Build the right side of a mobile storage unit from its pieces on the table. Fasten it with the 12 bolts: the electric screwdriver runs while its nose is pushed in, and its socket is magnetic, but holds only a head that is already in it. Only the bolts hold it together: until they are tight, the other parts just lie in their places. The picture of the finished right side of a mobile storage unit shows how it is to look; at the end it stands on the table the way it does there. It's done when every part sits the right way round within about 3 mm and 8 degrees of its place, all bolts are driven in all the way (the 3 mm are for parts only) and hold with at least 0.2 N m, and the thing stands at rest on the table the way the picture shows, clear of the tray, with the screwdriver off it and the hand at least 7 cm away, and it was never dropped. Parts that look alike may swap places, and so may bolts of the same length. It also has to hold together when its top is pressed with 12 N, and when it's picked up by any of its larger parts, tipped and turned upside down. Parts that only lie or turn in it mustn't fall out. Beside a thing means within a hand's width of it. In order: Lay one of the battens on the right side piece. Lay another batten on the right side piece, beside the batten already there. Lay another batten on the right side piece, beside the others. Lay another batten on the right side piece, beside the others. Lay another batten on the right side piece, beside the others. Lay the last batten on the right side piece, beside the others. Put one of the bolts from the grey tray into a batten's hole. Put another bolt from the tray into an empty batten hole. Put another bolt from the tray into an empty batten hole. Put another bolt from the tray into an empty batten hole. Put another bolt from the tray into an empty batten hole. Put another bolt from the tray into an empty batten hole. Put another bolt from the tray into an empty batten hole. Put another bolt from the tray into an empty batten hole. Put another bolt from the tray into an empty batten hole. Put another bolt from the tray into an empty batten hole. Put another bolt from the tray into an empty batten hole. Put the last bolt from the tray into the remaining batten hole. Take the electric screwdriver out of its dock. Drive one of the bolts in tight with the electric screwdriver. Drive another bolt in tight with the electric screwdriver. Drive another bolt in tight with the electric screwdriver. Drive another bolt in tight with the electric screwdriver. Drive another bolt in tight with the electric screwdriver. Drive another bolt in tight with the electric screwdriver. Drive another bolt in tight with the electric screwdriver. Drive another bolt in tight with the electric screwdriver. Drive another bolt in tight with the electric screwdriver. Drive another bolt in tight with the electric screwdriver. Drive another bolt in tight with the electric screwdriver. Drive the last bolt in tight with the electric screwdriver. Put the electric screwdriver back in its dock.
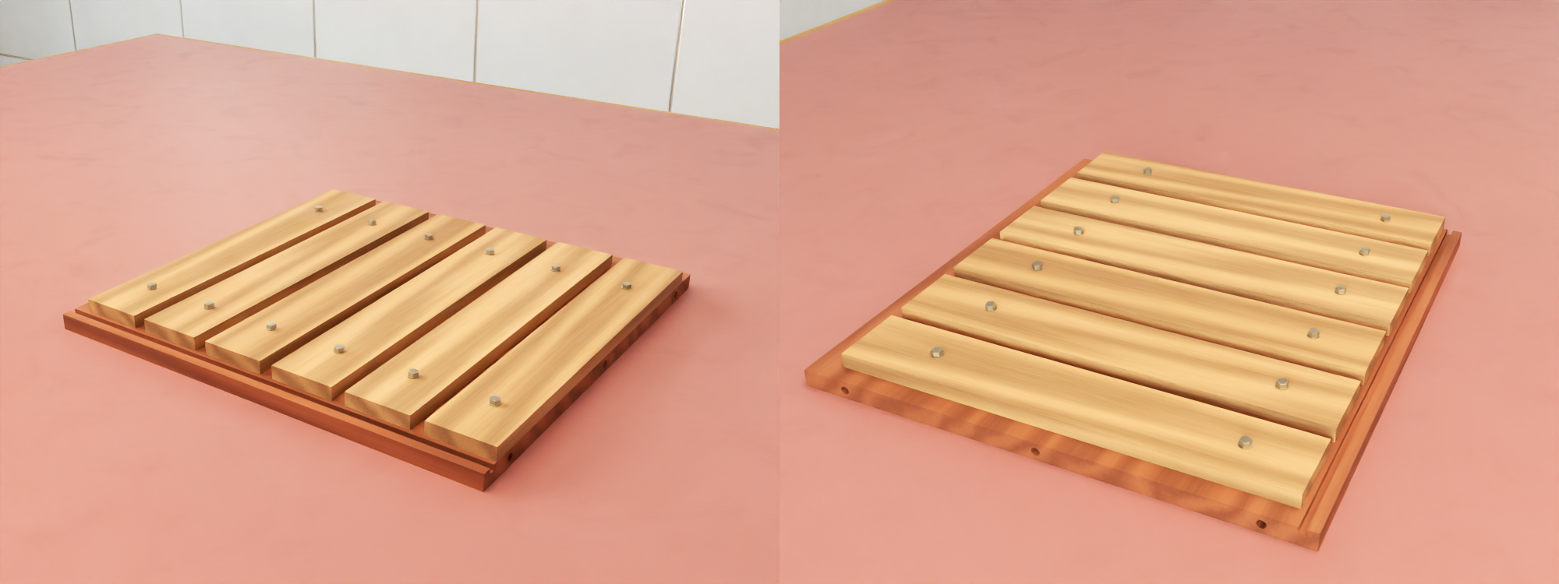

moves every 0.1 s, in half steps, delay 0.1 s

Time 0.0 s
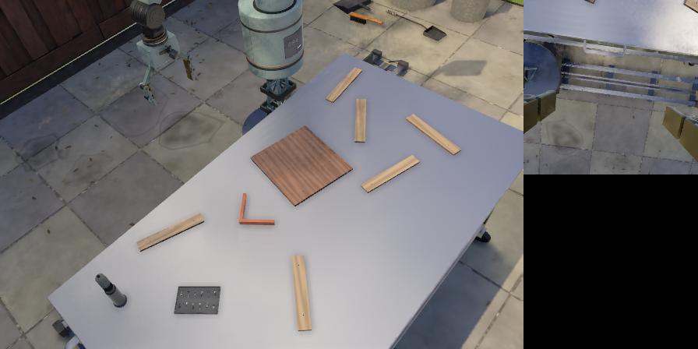C551 R387780585498600500432498426176e426595637

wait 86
B500500501
B500500506
B500500515
B500499525
B500499534
B500499543
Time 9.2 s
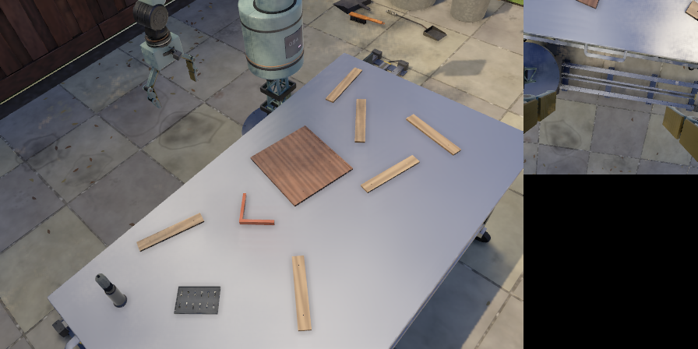C551 R392780582498600499435498424176e429595635

B500499551
B500499558
B500498564
B499498570
B499498576
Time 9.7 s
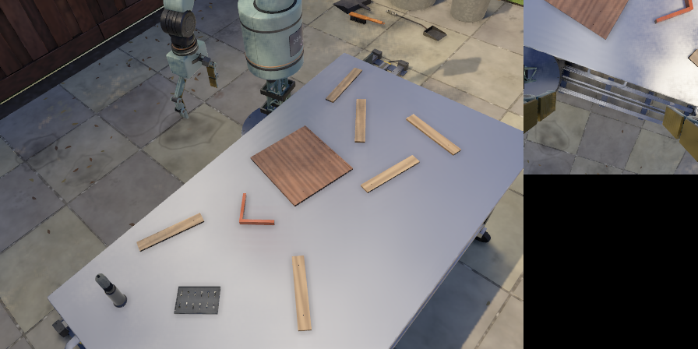C551 R419780567498600499450499413176e446595625

B500498581
B500498583
B499498585
B499498586
B499498586
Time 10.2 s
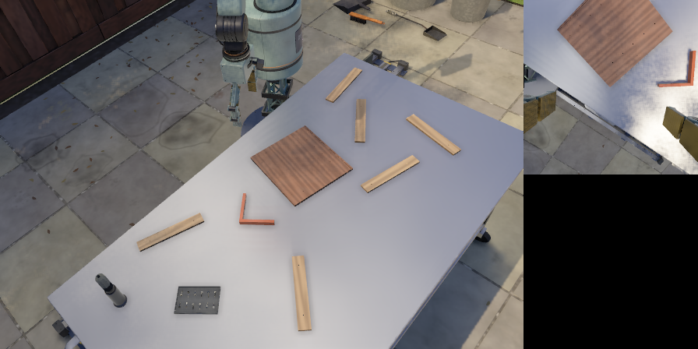C551 R464780554498600499477499403176e473595618

B499498586
B499498583
B498499580
B498499576
B499499572
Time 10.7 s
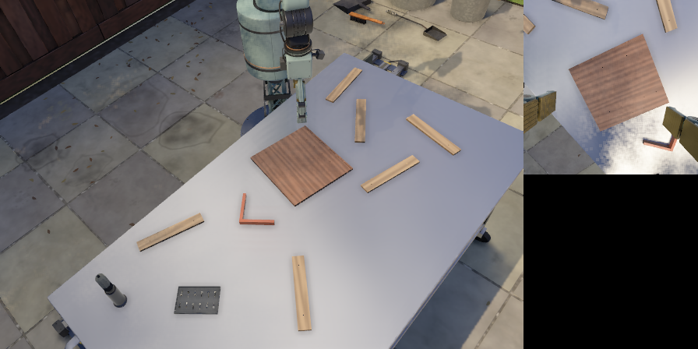C551 R513780556498600499508499400176e502595619

B499499566
B499499559
B499499551
B499499543
B499500535
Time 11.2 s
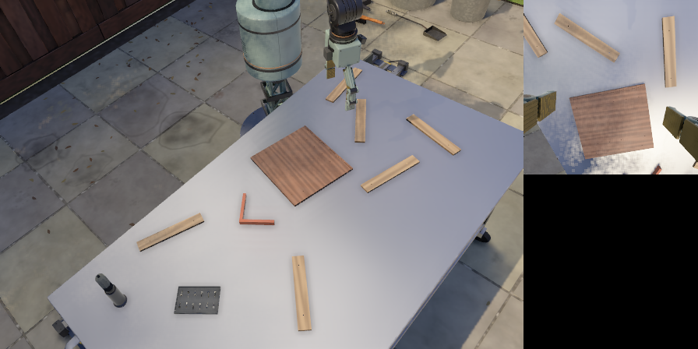C551 R548780567498600498530498405176e523595626

B499500526
B500500517
B500500508
hold
hold
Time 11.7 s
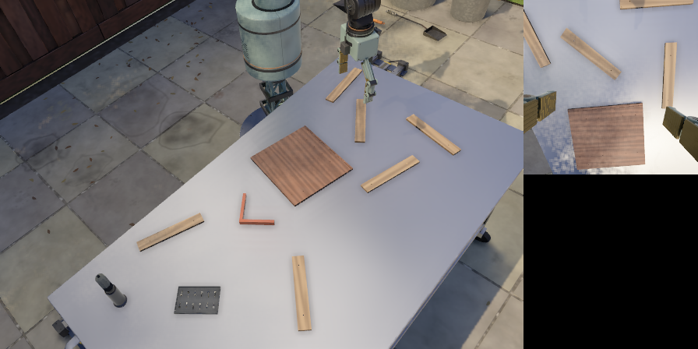C551 R560780573499600498538498407176e530595630

hold
hold
hold
hold
hold
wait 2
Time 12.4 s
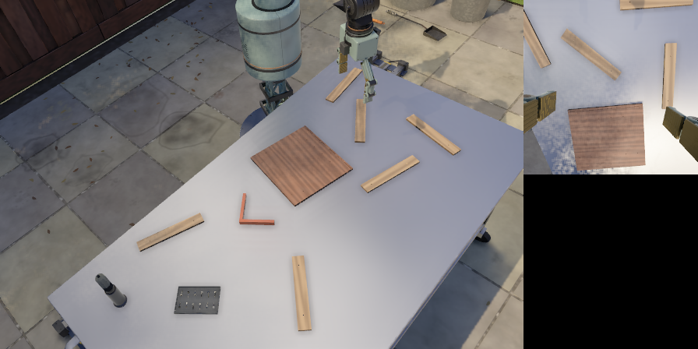C551 R560780573500600498538498407176e530595630

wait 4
R513498501500502500460
R535494505500506500460
R558490506500516500460
R578486505500528500500
R586488502500534500460
R585490505500538500460
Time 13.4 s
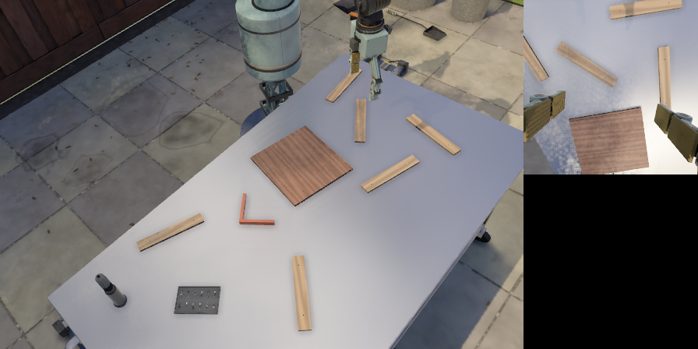C551 R571778574499600498527498404146e536595632

R578492505499538498460
R574492506499538496460
R573492506501538496461
R569492509501540498500
R567490510499540498500
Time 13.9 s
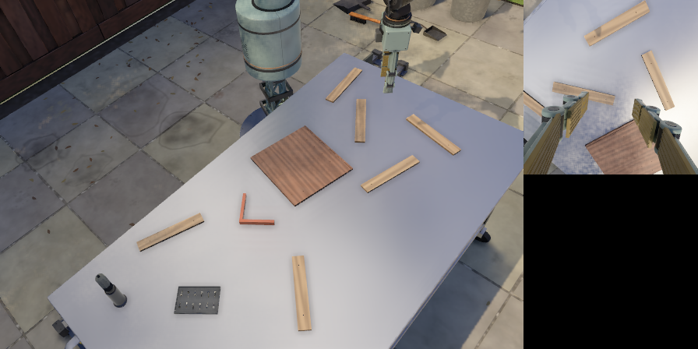C551 R591776574498600498492498400074e547598635

R567492508499538498500
R564490507499538496500
R566492506499538496500
R564490507501538498500
R568492505501538498500
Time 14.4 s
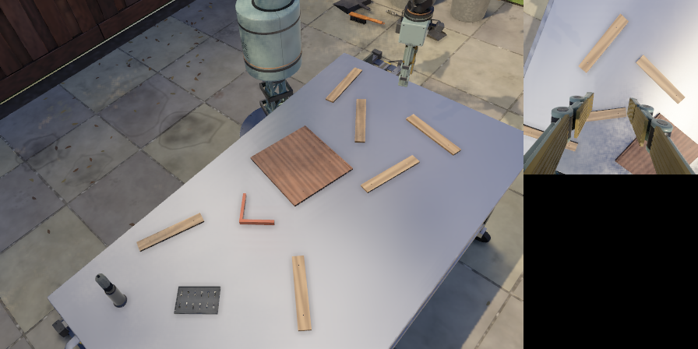C551 R609773575498600498457497410064e555601638

R572492504499540498500
R576492505499540498500
R581490506499538498500
R583492505499536498500
R579490507499530498500
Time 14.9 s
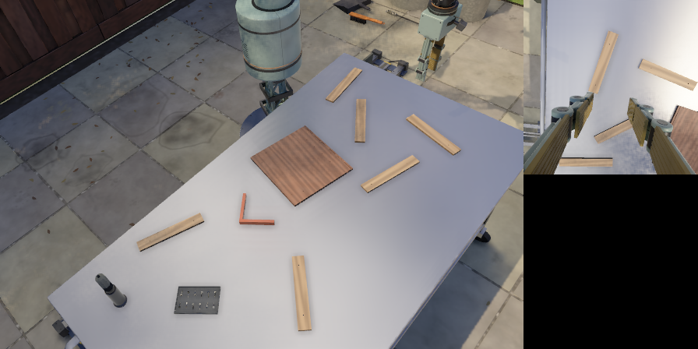C551 R627771575497600499428497430064e565605639

R572492504499522496500
R549496503499514496500
R523498502
hold
hold
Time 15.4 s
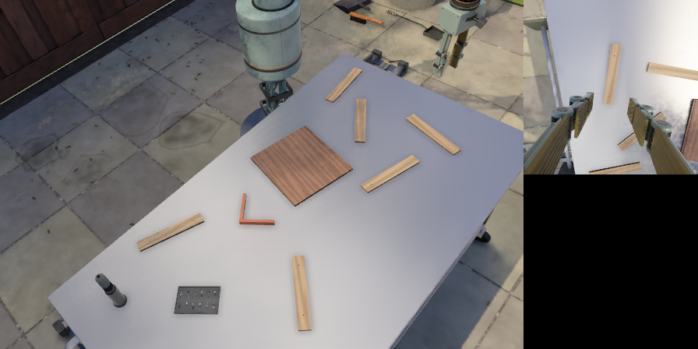C551 R642769576497600499417497445064e573610641

hold
hold
hold
R500502500
R500508500
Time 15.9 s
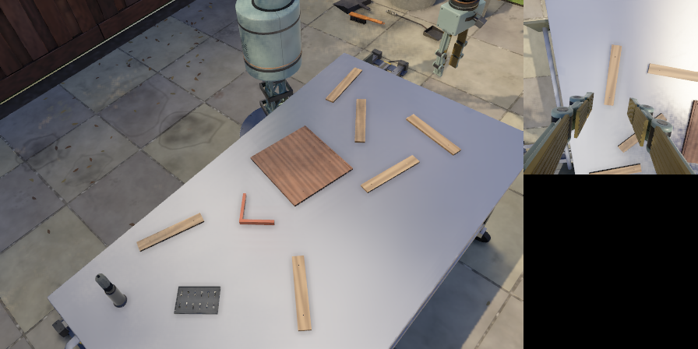C551 R642769576498600499417498444064e572609641

R500518500e500518500
R500528500e498532501
R501538502e498542501
R500544500e500546500
R500554500e500556500
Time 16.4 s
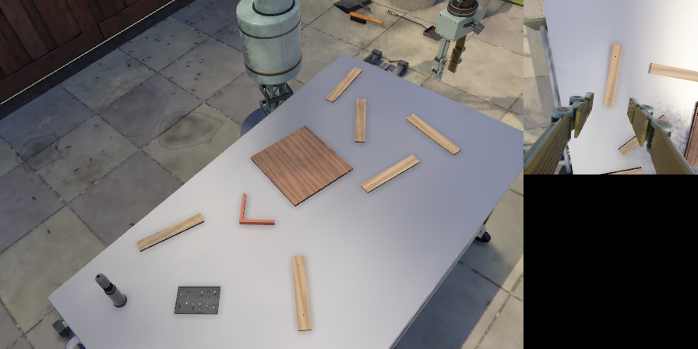C551 R642776576498600499417498444064e572615641

R500564500e500564500
R500568500e498572501
R500572500e495580504
R500576500e491588507
R500578500e488596510
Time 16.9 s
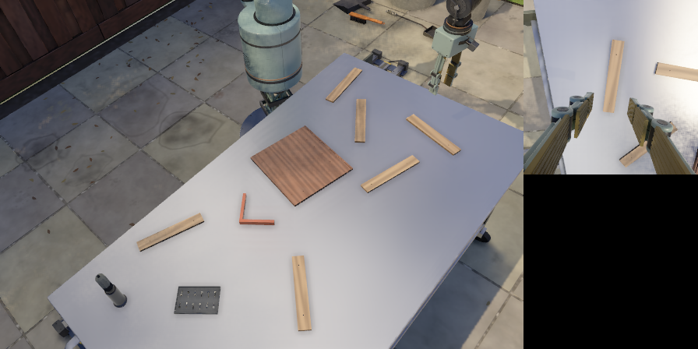C551 R642793576498600500417498444064e573629639

R500578500e485602513
R500576500e480606518
R500572500e475608522
R500568500e470610525
R498562501e467610528
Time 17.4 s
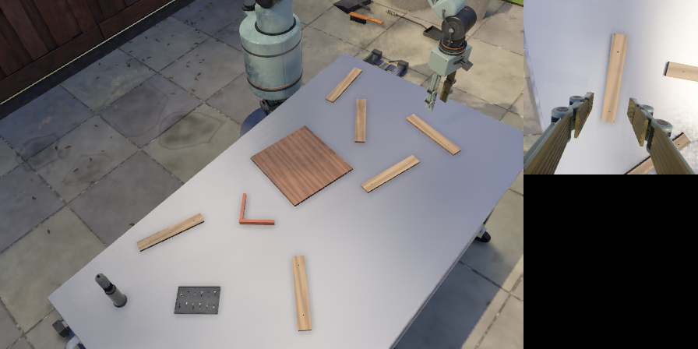C551 R642813576498600500417498444064e576646637

R499556502e465606531
R501548502e464602533
R500538500e462594534
R500528500e462584534
R498516501e465570531
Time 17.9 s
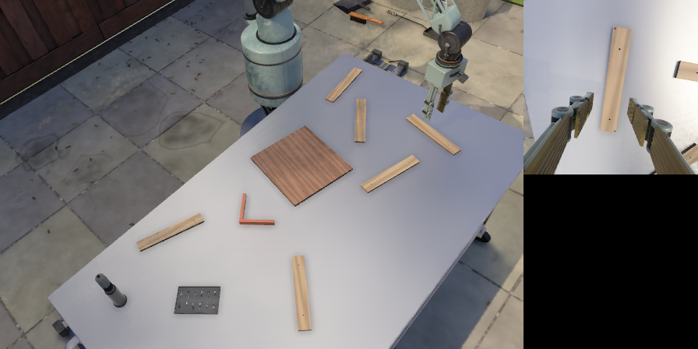C551 R642826576498600500417498444064e576659637

R500508500e468556528
Re474544524
Re480534518
Re487524512
hold
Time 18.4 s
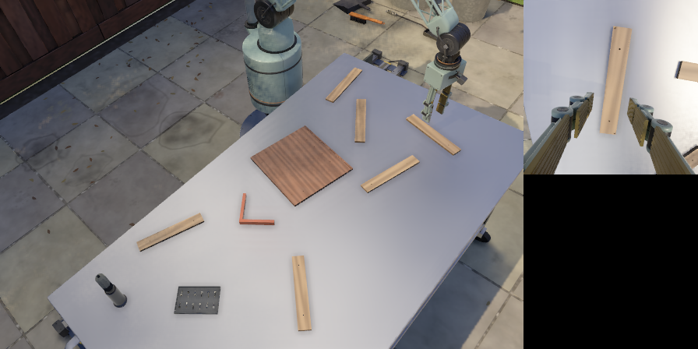C551 R642827576498600499417498444064e573666640

hold
hold
hold
hold
hold
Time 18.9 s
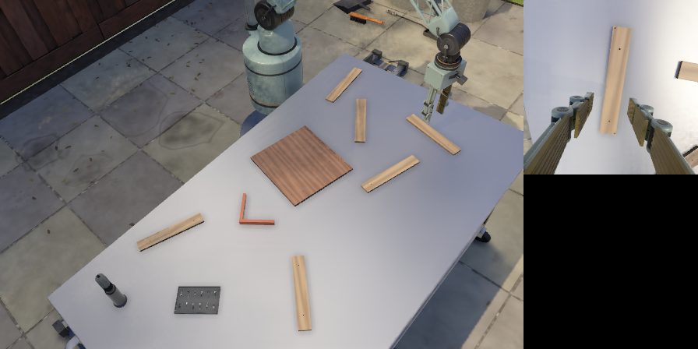C551 R642827576498600499417498444064e572667641

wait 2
R500504500
R504518491
R507538481
R509558473
R509568473
R506564477499498498500
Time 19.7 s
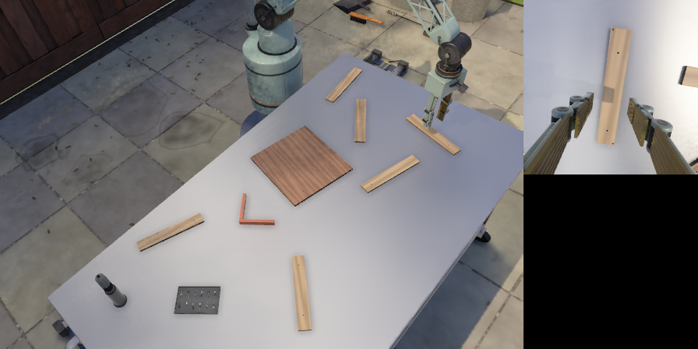C551 R643836572498600500417498444064e575673637

R502556487
R501542496
R499530498
R498514501
hold
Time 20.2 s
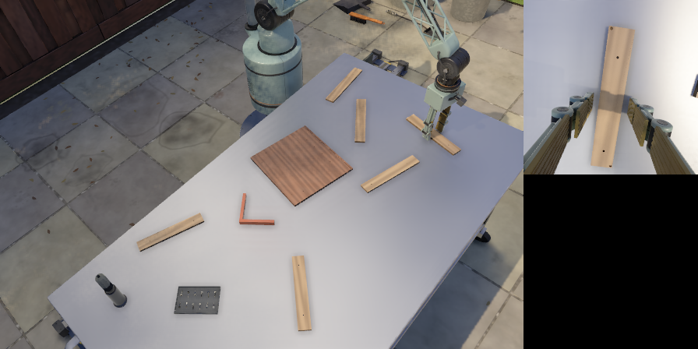C551 R644847570498600500417498444064e579681631

hold
R500500500
hold
R500500500500500500461
R500500500
hold
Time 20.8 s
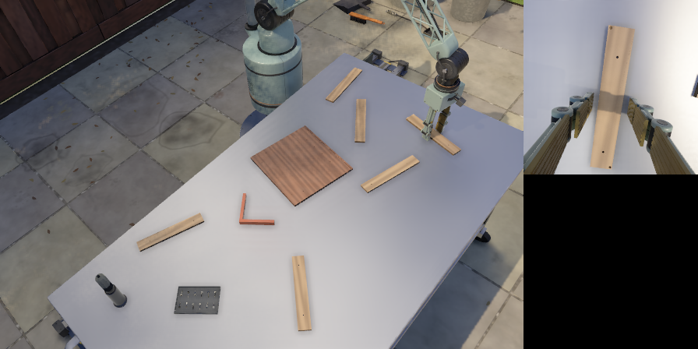C551 R644848570499600500417499444064e579681631

hold
hold
hold
hold
hold
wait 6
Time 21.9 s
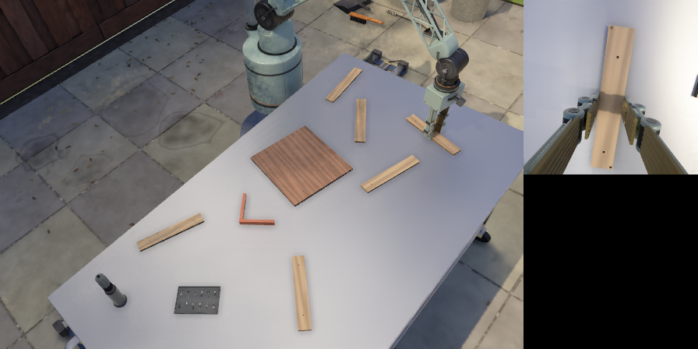C551 R644848570499600500417499444041e579681631

hold
hold
hold
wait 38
R500492500
R502472499
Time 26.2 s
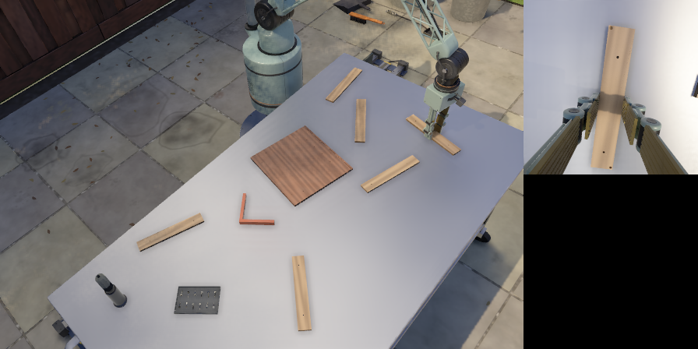C551 R644848570499600499417499444041e579681631

R501450502501500502500
R496436507502496506500
R491440511502490514500
R493454510503484524500
R496468507504478530500
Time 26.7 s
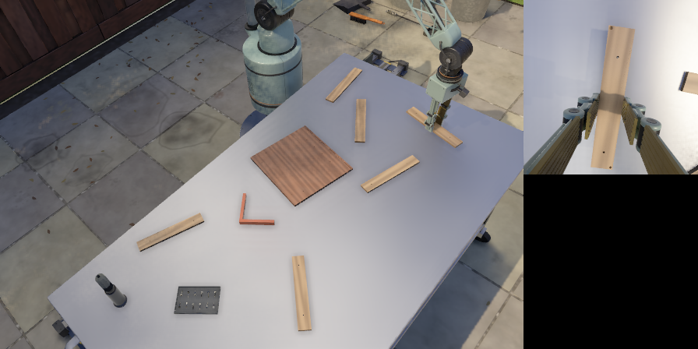C551 R643836571495600500419496441041e577675635

R498476507506476534500
R496478507504476534500
R496480509501476533500
R495480510501476533500
R497480511502476535500
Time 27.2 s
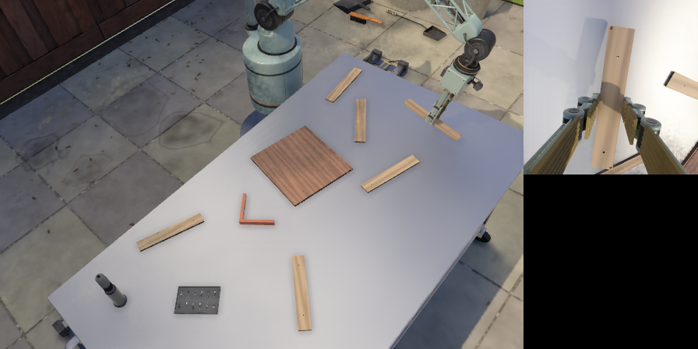C551 R642829573470595500436480426041e586682637

R497480511504476534500
R497482511504478534500
R496484509502476535500
R498486509502476535500
R497486511502476535500
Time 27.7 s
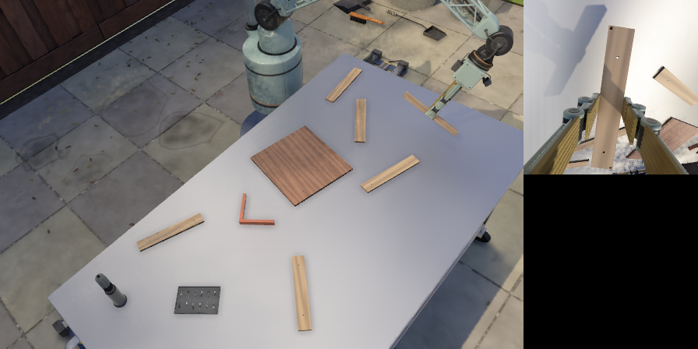C551 R640824576447584494459468414041e598692641

R495486512504476534500
R495486512504476534500
R495486510502476535500
R496484509502476535500
R496484509501476533500
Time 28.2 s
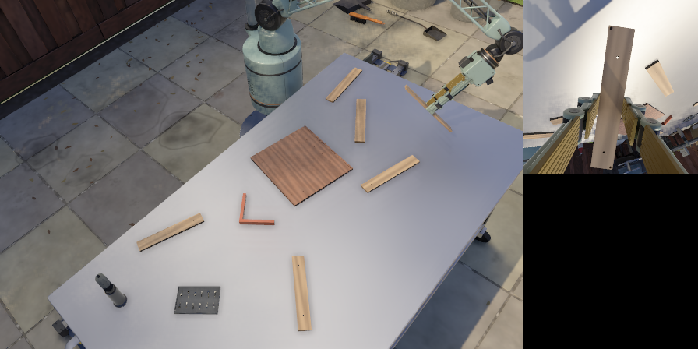C551 R638820579428568483488464408041e609703646

R496484509501476533500
R496484509501476533500
R498484507502476535500
R499484504504476534500
R504484499503476532500
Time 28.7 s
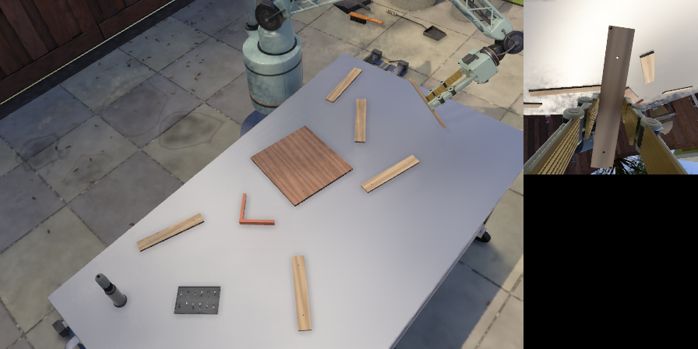C551 R636815581418547468517467407041e617710653

R509486495501476533500
R514492492501476533500
R518498491501476533500
R519502488503474532500
R519504486503474532500
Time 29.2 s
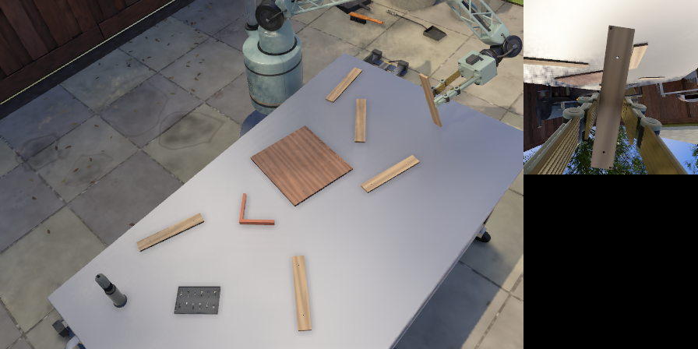C551 R638812580416525452543478412041e623718658

R518506484502474530500
R520512484502474530500
R521518486502476529500
R518526484501480525500
R513532488501484518500
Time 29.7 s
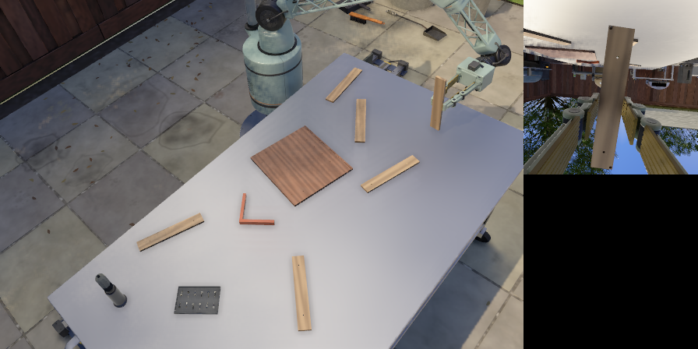C551 R643814575424505435564496424041e629727662

R507532494501490510500
R502528501
R501516502
hold
hold
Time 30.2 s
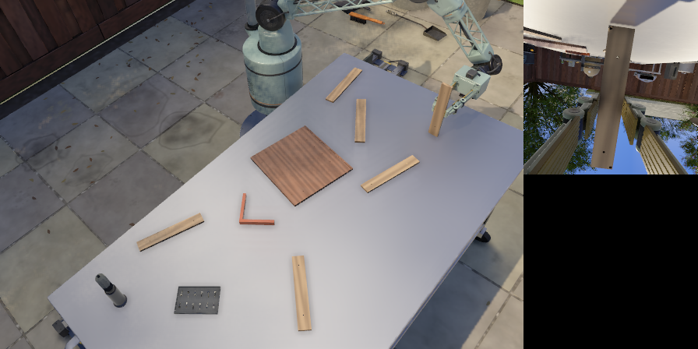C551 R644821574429498430570502429041e632734663

hold
hold
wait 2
R500502500
R500504500
R500506500
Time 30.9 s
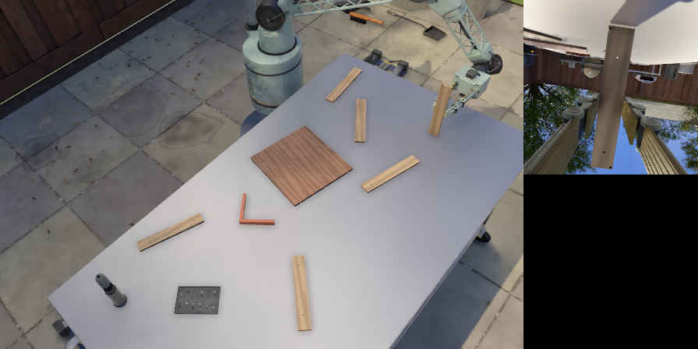C551 R644821574429499430570502429041e632733663

R500506500
hold
R500504500
R500506500
R500510500
